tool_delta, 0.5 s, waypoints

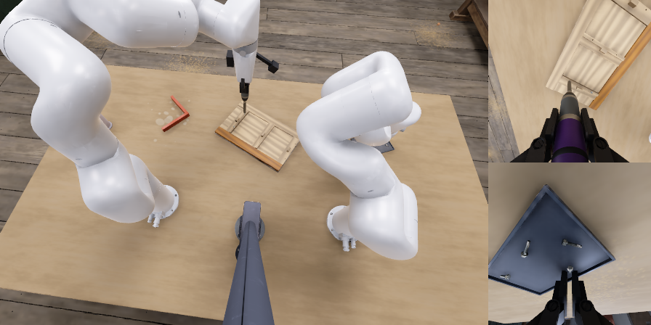R 504 754 467, 16 94 31, -89 0 47, 6. L 2 582 572, 0 100 0, -12 0 -99, 29. Camera 785, 0 91 41, 100 0 0

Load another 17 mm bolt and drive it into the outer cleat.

R500500501500500500502 L500499504500500500471
